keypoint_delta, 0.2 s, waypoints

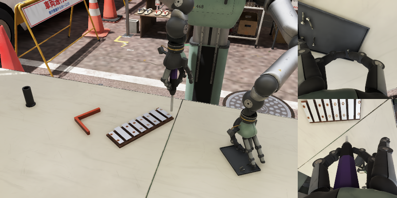R 100 558 937, 0 100 1, 76 -1 65, 22, tips 0 -22 144, 23 87 142, 0 18 145, -23 78 145. L 371 796 833, -5 100 -3, -48 0 88, 6, tips 0 13 129, 23 -100 131, 0 -11 130, -23 -103 129. Base. Camera 808, 0 56 83, 100 -1 0

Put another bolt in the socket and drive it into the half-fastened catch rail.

R500499500511500510488501490t500523491i500502498m500466481 L500505501498500503502500496t500500500i500497497m500500500r500500499 B500500500
